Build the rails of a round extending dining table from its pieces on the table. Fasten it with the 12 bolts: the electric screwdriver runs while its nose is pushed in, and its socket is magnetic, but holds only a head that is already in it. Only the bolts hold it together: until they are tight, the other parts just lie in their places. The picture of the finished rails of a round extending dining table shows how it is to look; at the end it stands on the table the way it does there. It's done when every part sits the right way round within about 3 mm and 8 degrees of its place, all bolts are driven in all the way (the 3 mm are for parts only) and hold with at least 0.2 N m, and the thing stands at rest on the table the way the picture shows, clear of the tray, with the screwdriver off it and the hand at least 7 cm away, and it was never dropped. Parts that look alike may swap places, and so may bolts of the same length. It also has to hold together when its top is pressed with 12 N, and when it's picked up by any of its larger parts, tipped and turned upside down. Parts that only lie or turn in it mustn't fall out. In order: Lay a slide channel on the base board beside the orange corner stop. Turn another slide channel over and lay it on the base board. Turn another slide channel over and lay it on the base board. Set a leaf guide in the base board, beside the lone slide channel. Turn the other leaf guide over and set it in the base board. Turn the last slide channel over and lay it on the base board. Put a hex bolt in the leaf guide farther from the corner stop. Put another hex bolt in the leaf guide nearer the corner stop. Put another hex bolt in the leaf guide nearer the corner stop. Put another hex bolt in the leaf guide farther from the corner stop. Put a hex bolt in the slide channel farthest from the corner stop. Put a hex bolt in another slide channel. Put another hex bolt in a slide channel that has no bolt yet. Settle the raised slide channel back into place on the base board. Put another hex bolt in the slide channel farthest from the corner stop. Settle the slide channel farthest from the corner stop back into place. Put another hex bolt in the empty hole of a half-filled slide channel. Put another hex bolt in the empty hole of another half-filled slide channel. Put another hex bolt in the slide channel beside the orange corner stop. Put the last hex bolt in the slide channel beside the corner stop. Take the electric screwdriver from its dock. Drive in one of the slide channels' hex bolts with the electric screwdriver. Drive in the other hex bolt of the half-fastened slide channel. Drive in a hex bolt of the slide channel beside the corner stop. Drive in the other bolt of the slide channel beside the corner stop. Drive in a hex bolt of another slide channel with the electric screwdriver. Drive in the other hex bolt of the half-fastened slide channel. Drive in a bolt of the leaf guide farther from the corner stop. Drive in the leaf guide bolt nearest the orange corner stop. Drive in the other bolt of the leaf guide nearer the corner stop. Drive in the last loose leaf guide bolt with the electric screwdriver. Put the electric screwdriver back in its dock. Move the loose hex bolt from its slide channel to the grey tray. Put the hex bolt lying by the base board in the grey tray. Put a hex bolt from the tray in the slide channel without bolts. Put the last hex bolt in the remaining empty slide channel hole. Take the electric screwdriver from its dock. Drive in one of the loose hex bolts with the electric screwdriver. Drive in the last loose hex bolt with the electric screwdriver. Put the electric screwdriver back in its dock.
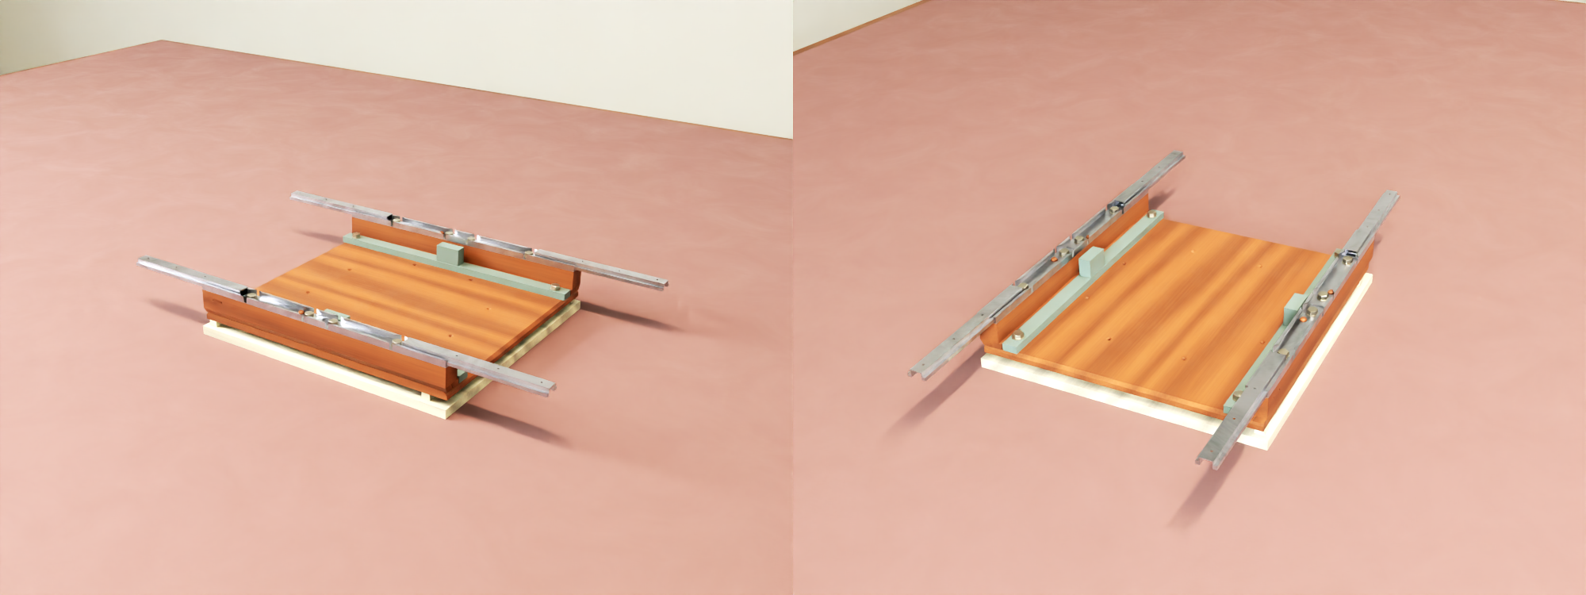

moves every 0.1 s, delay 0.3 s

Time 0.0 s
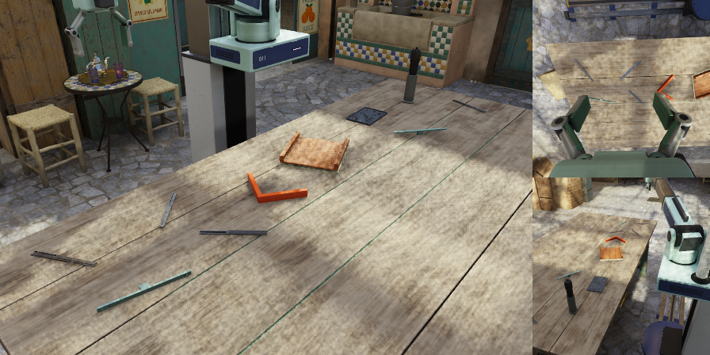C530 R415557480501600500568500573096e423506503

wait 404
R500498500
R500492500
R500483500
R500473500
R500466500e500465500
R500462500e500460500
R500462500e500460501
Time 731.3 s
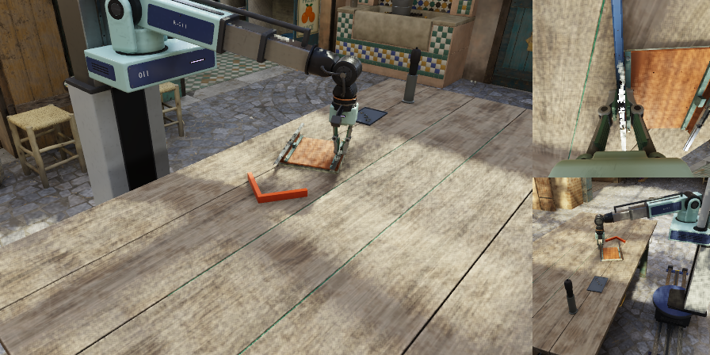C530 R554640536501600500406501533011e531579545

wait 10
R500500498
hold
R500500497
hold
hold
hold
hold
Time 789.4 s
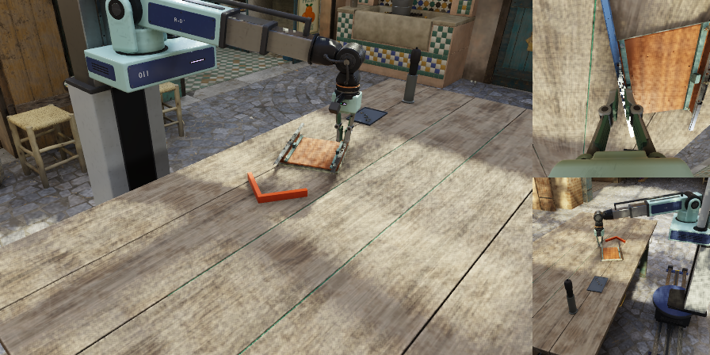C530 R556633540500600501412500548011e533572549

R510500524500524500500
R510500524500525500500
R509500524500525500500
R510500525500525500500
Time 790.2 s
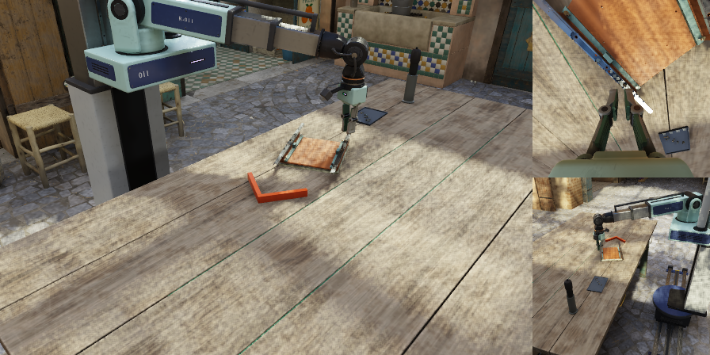C530 R563632557500600500455500589010e540572564

R510500524501524500500
R510499524500525500500
R510499525500525502500
R509500524500524503500
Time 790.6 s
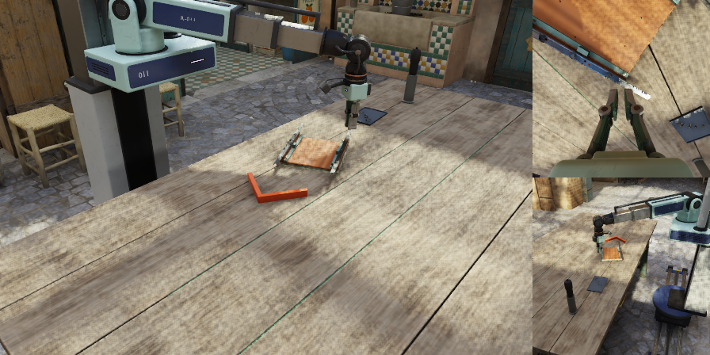C530 R565632564500600500477500597010e542572570

R509500524501524504500
R509500524501524505500
R509500524502524506500
R508500524502523507500
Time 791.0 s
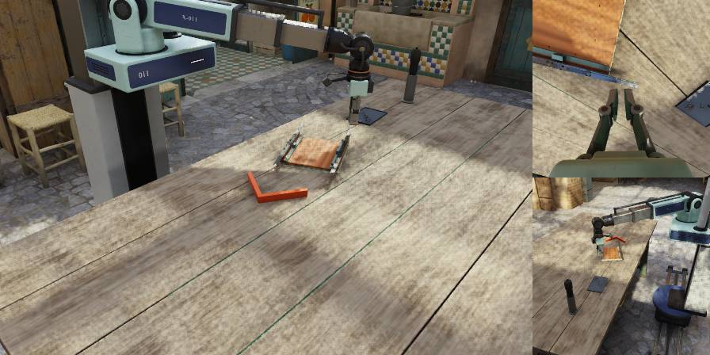C530 R569632572499600500505500600010e546572576

R508501524503522508500
R507500523504522509500
R507500523506521510500
R507500522507521511500
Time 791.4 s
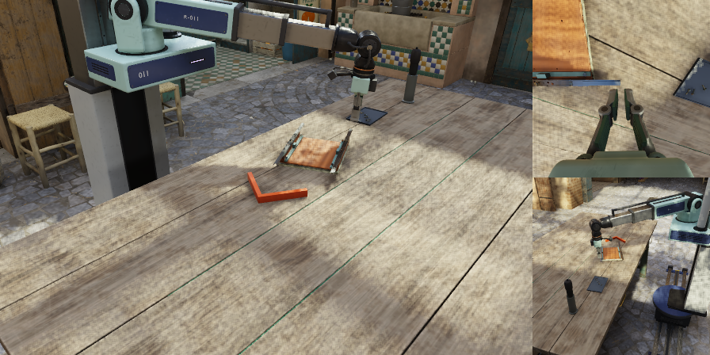C530 R572632581491600503535500594010e554572583

R507500521508520511500
R507500521509520512500
R507500520510519511500
R508499520511519511500
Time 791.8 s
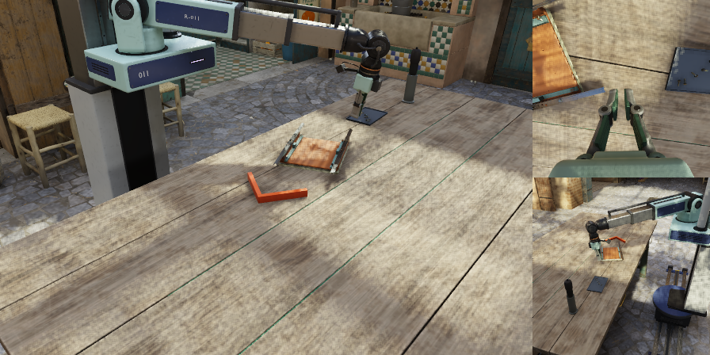C530 R574632589482598513557500582010e561574584

R508499520511519510500
R508499521512519510500
R508500521512519509500
R508500521513520508500
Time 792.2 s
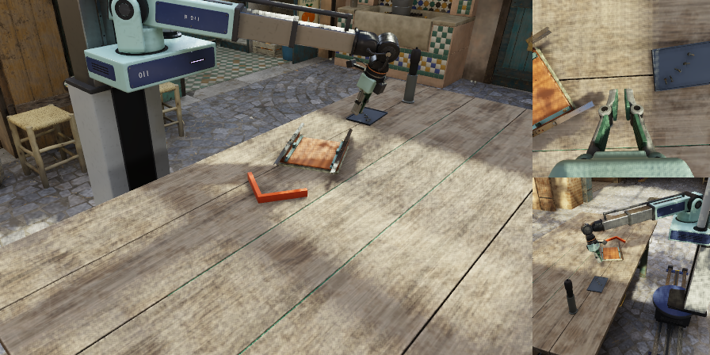C530 R576632595475593526572500570010e566576582

R508500521514520508500
R508500521514520507500
R508500521514519506500
R508500521514519505500
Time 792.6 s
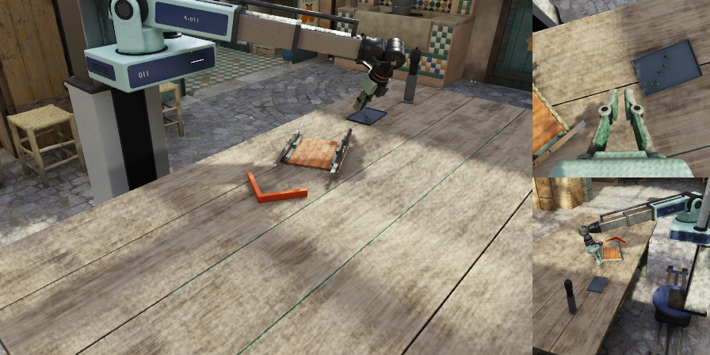C530 R579632602473586544585500552010e570579579

R508499521515519504500
R508499520515519504500
R509498520515519503500
R509498520515520502500
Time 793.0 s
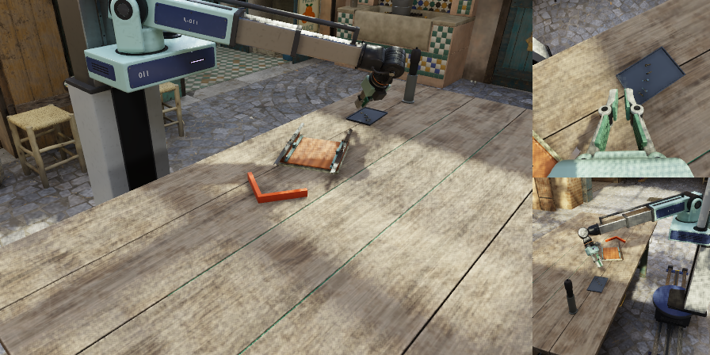C530 R582632609480574564595500530010e569586576

R509499521516520501500
R509499520516520500500
R509499520515519499500
R509500520515519498500
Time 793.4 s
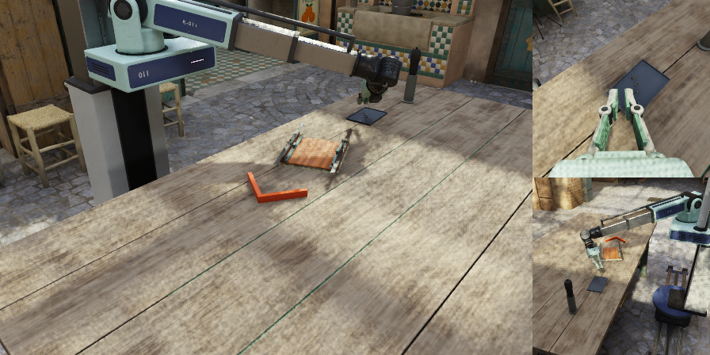C530 R585631615491563577599500511010e566590575

R508503519514519498500
R508514517514517497500
R507524514511515497500
R505532510508510498500
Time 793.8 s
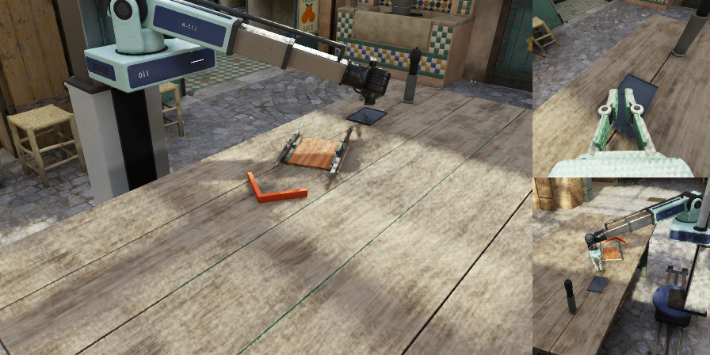C530 R588631622510549587599500489010e559597576

R503532506504506499500
R501528502
R500520500
R500511500
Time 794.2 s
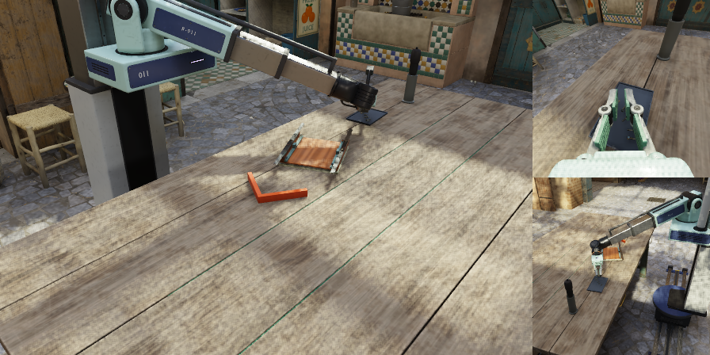C530 R590637627526536589596500472010e552608579

R500505500500500500500
hold
hold
hold
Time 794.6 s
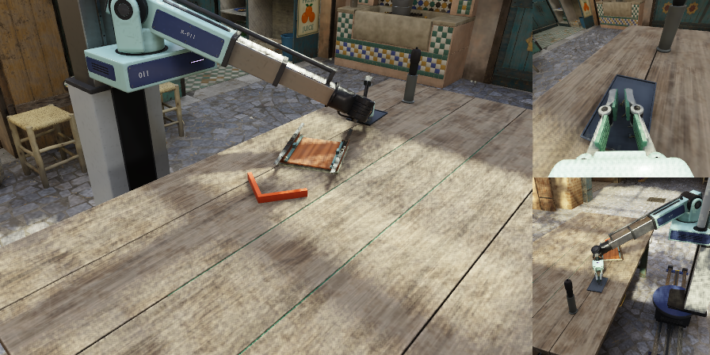C530 R590645627529535589595500469010e552616580

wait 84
R500499500
R500493500499501500500
R500486500498502501500
R500486501494506502500
R501491502490510504500
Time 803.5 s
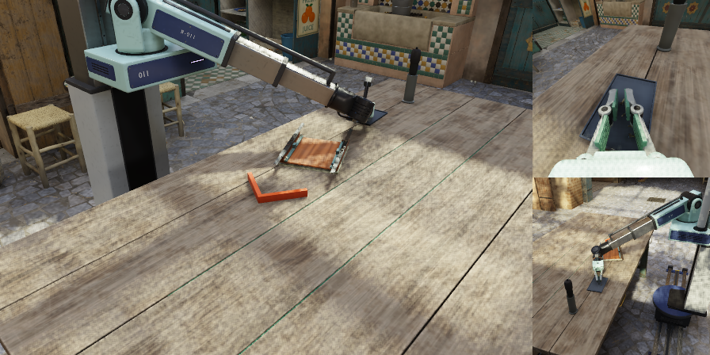C530 R590645628529535589595500469010e552616580

R501497502487513505500
R501500502486515506500
R501501502486515507500
R500501502486515507500
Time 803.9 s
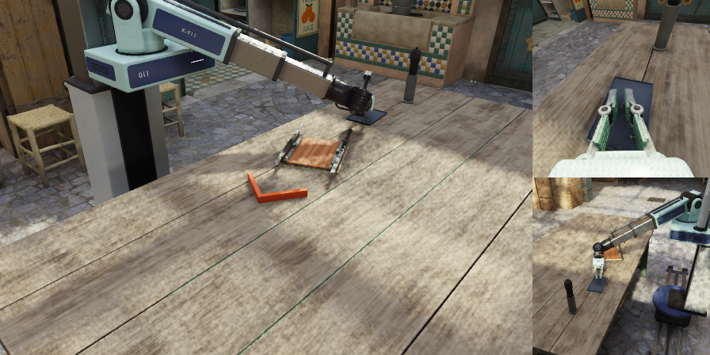C530 R591641628535544583592501461010e548608583

R500502502486515508500
R500502502486515508500
R501501502488514508500
R501500502489513508500
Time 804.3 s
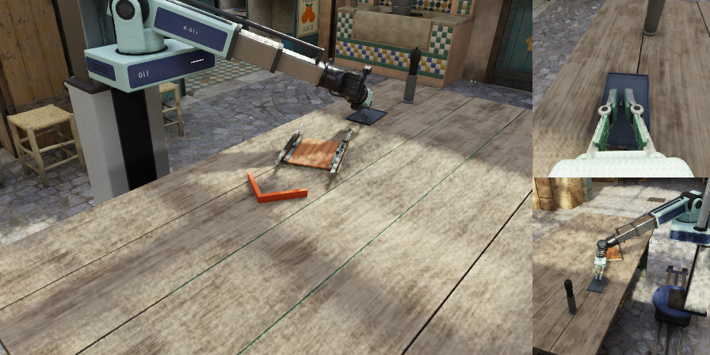C530 R591642629542557570585501448010e544602589

R500500502491511507500
R500501502493509506500
R500504501495507504500
R500507500497504503500
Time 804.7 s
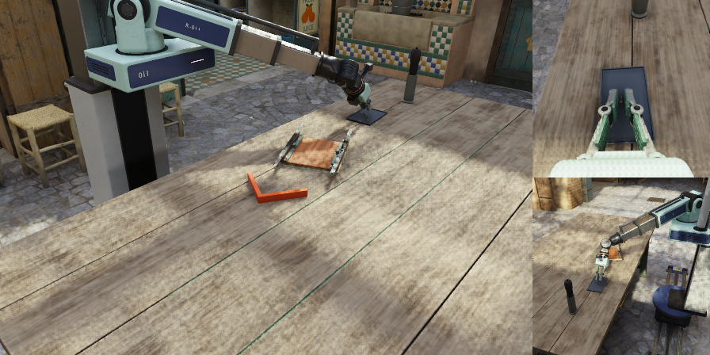C530 R591642629546570554576500435010e541596597

R500507500
R500505500
hold
hold
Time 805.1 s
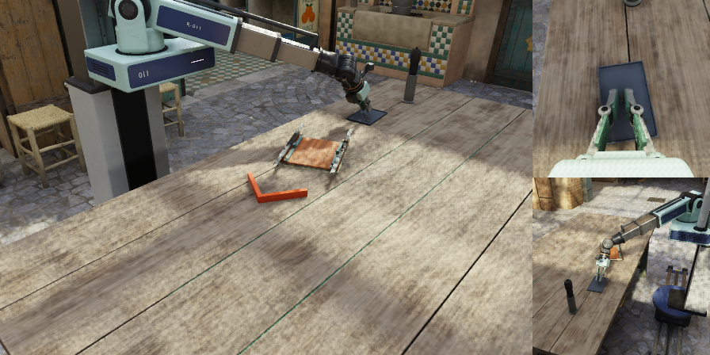C530 R591644630546575547571500430010e541594602

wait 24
R500502500
R500504500500499500500
R500506500
R500506500
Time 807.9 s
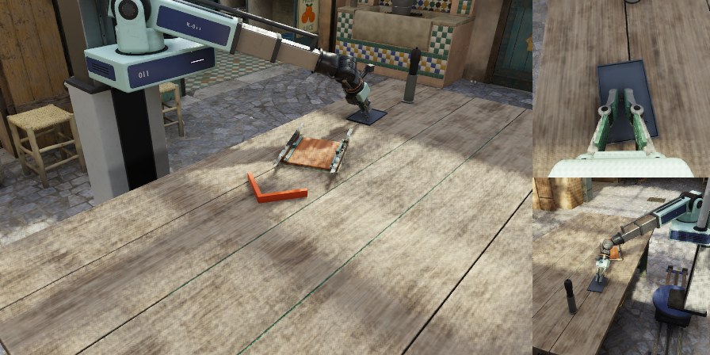C530 R591645630546576547571500430010e541594602

R500505500
hold
hold
hold
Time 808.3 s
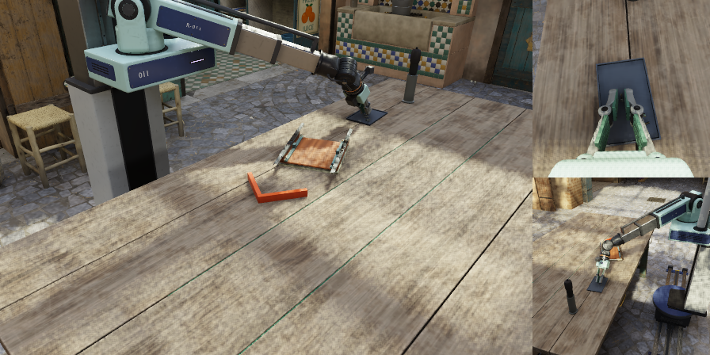C530 R591647630546575547572500430010e542596602

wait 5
R501500499
R502500498
R503500497
R503500497
hold
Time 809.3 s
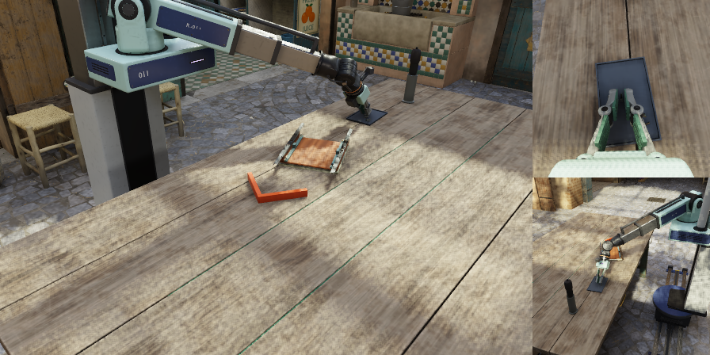C530 R591647629546576547572500430010e542596602

hold
R500500499499499500500
R500500500499497500500
R500500500500496500500
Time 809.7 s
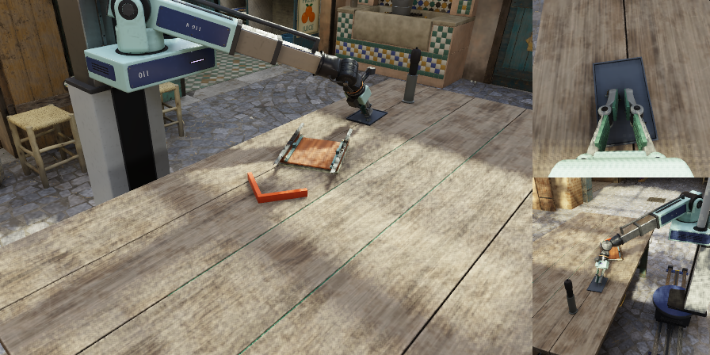C530 R592647629546576547572500430010e543596601

R500500501500496500500
R500499501500496500500
R499499501500497500500
R499499501500497500500
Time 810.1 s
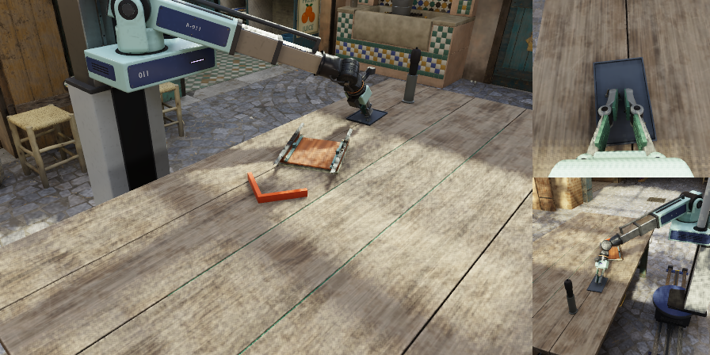C530 R592647629544576548574500432010e543596601

R499500501500496500500
R500500501500496500500
R500500500500496500500
hold
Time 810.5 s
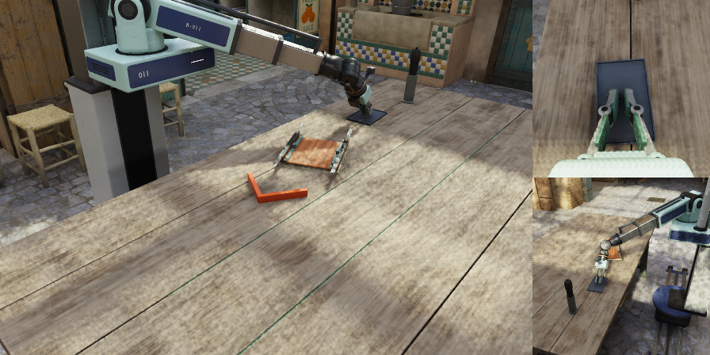C530 R592647629542576550576500435010e544596600

hold
hold
hold
hold
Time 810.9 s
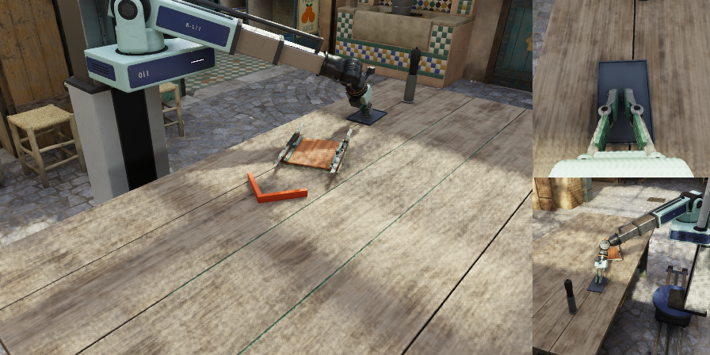C530 R592647629540576551579500438010e545596600

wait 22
R500500500500501500500
R500501501500502500500
R500503501
R500505501
R500504500500501500500
R500503500
hold
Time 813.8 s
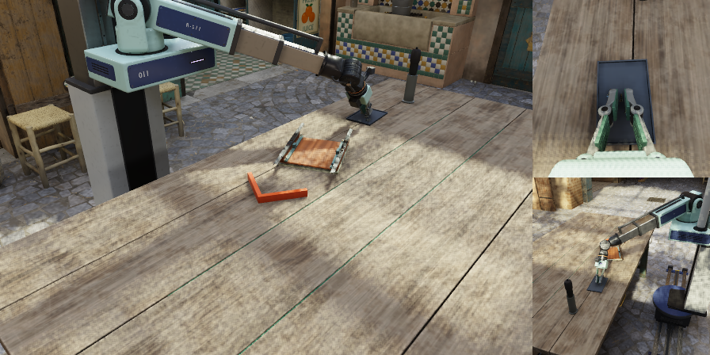C530 R592647629541576551578500437010e545596600

hold
hold
hold
hold
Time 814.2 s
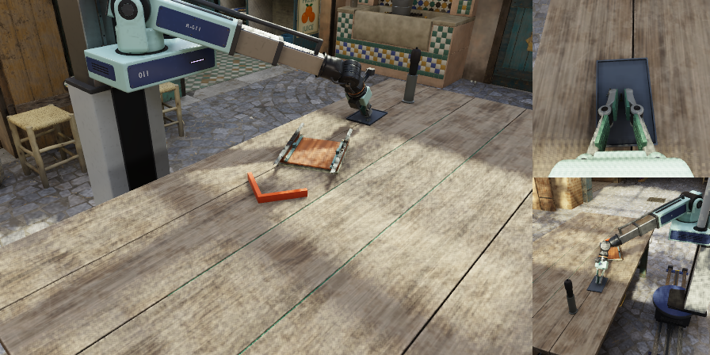C530 R592648629542576550577500437010e545597600

hold
hold
R500500500500500500495
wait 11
R501495500500502500500
R503489501500504500500
R506488503500508500500
R510492505500513500500
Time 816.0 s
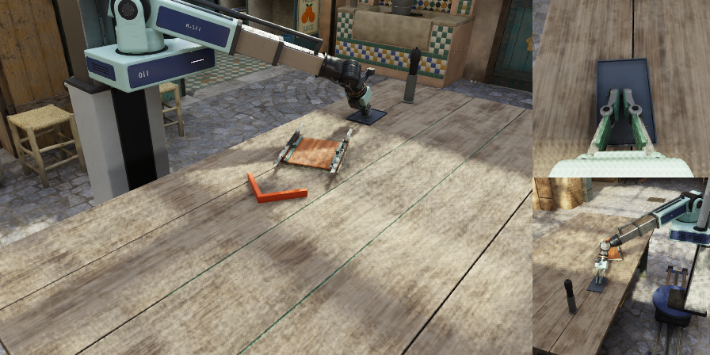C530 R592648629542576550577500437006e545597600

R512497506500515500500
R511499506500515500500
R509502505500512499500
R506505503500509499500
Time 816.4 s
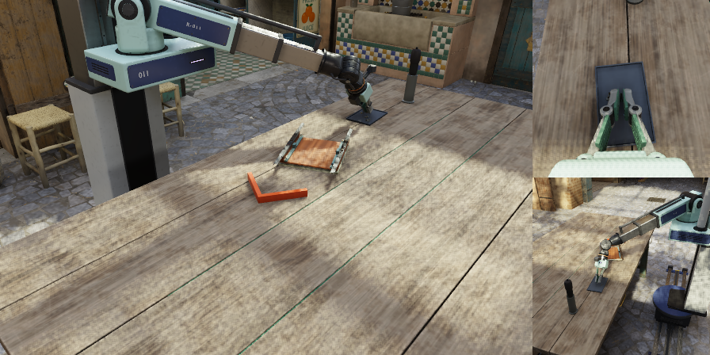C530 R593645630545576547572500431006e544595602

R503508502
R501509501
R500507500
R500504500500500500506
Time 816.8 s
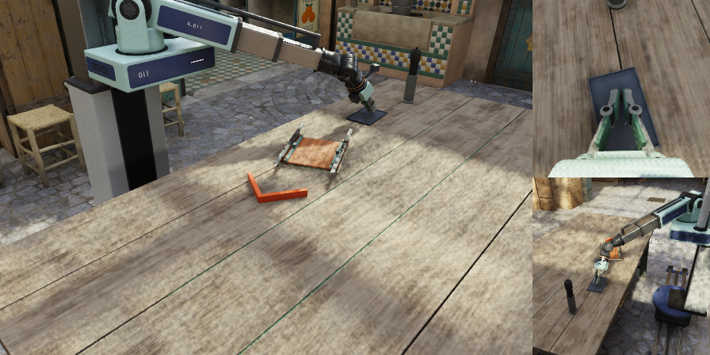C530 R596645632552576540561500421006e543595607

hold
hold
hold
hold
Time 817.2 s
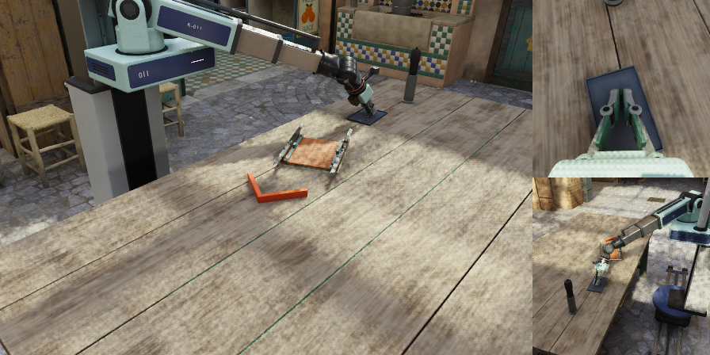C530 R597648632553576539560500420006e543597608

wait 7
R500499500501500500500
R500496500503500498500
R499494500505500494500
R498495499508500489500
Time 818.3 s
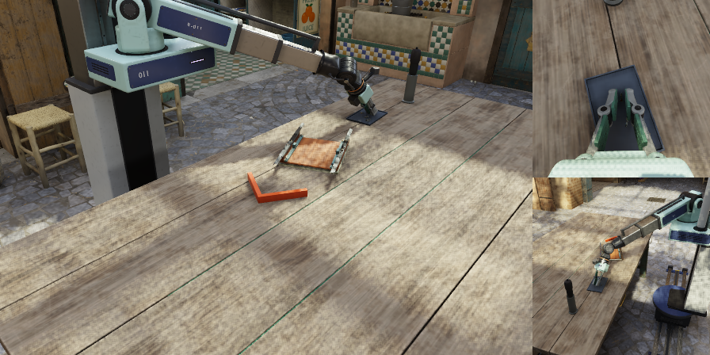C530 R597648632553576539560500420012e543597608

R498497499511500485500
R498498498513500483500
R498499498513500483500
R497499497512500483500
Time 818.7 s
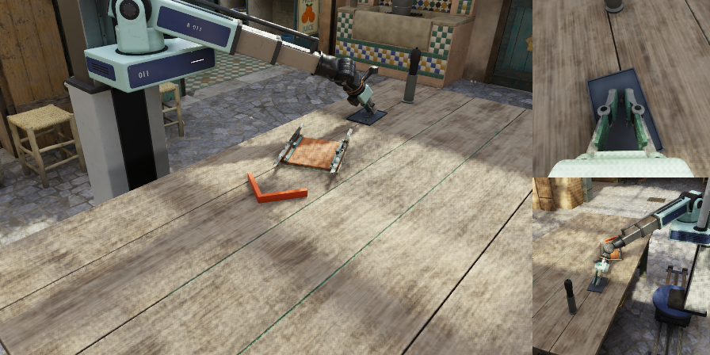C530 R596646632557571542560500420012e541598606

R497499498511500485500
R498498498510500487500
R499499498508500489500
R499499498506500492500
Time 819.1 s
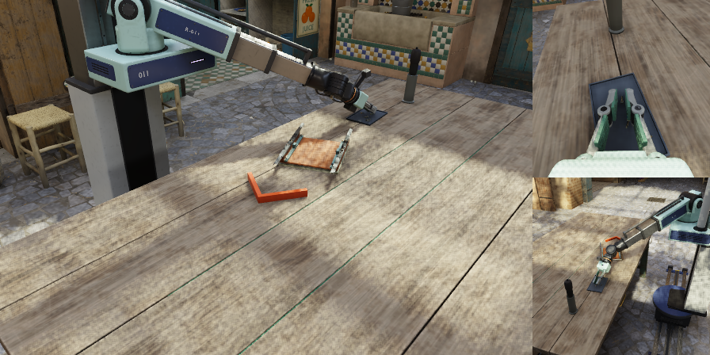C530 R596646631569550552560500420012e533609601

R499500499504500494500
hold
R500499500
hold
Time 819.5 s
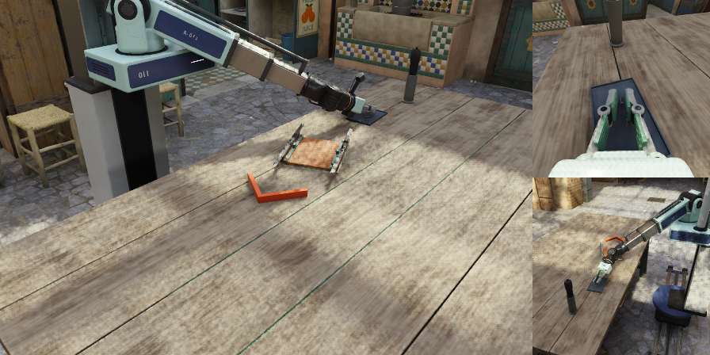C530 R595646630574538555560500420012e531614599

hold
hold
hold
hold
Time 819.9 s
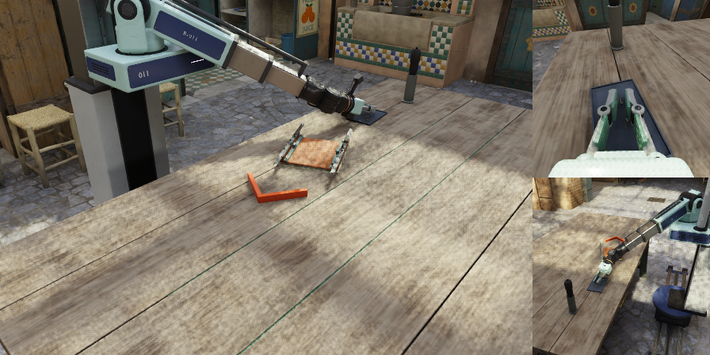C530 R595645630575534556560500420012e530615598

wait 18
R500501500500501500500
R500503500500503500500
R500505501
R500506501500503500500
R500506501
hold
hold
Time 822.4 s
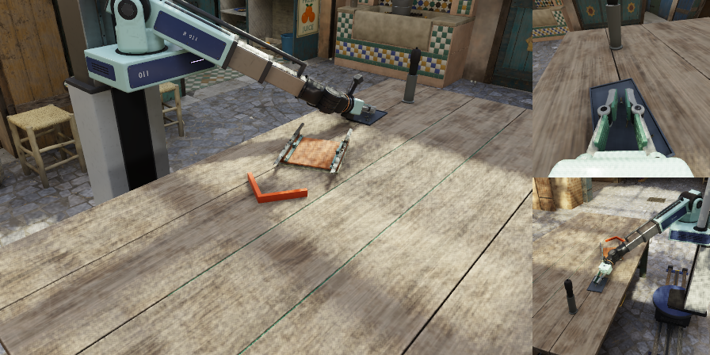C530 R595646630576534555558500419012e530615599

hold
hold
hold
hold
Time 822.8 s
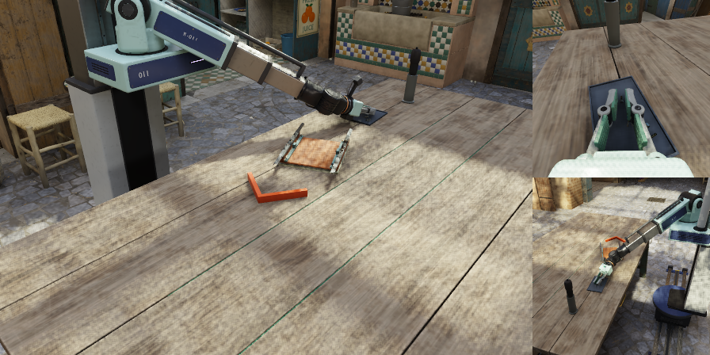C530 R595647631577534553557500418012e529617600

hold
hold
R500500499
R501500498
R502500497
R503500496
R503500497
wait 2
R500500500500498500500
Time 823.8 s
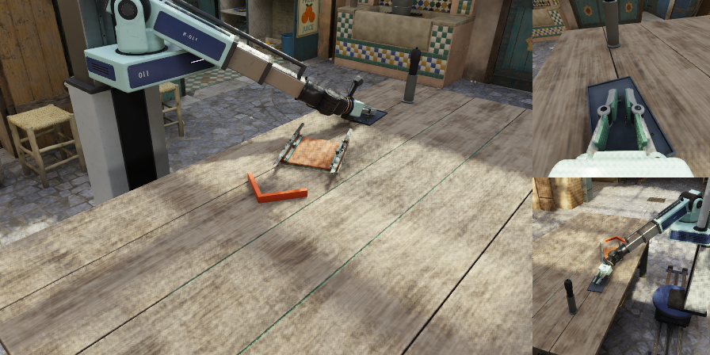C530 R596647630577534553557500418012e530617599

R499500500500497500500
R499500500500496500500
hold
R500500501500496500500
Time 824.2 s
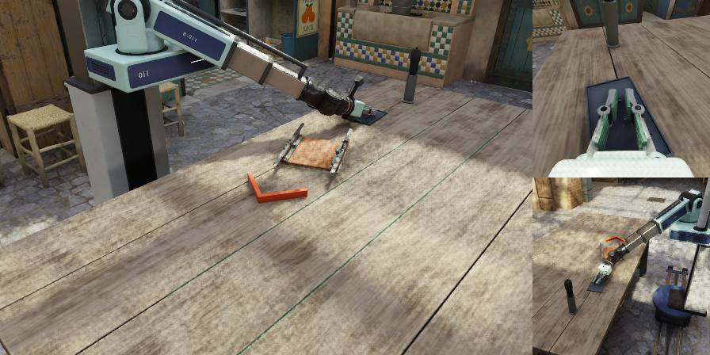C530 R596647629576534555558500419012e531617598

R500499501500496500500
R500499500500496500500
R499499500500496500500
R499500500500497500500
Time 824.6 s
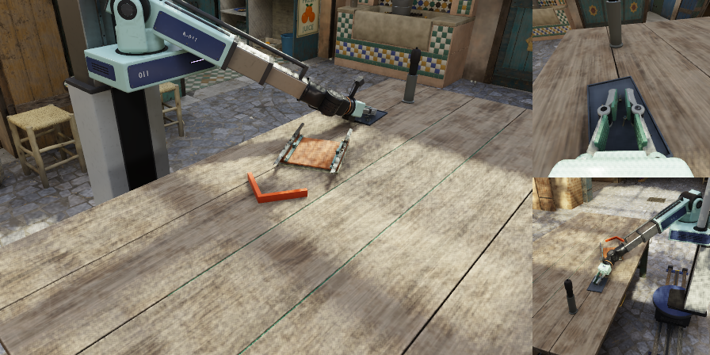C530 R596647630574534558561500421012e532617597

R500500500500497500500
R500500500
hold
hold
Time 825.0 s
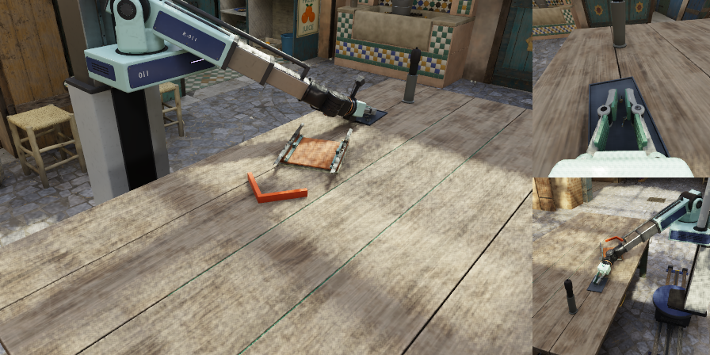C530 R595647630572534560564500423012e532617596

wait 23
R500500501500501500500
R500500501500502500500
R500501501500503500500
R500501501500504500500
R500503501
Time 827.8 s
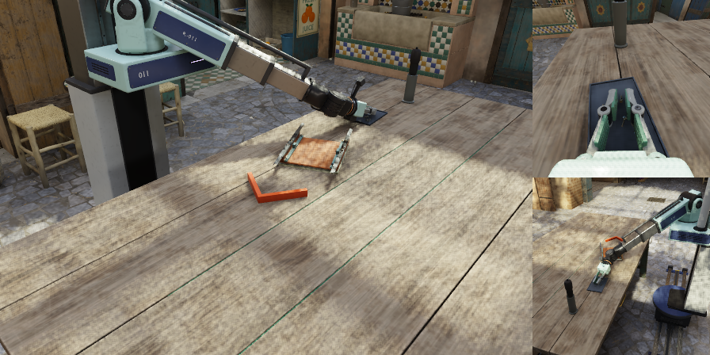C530 R595647630571534561565500424012e533617596

R500504501
R500505500
hold
hold
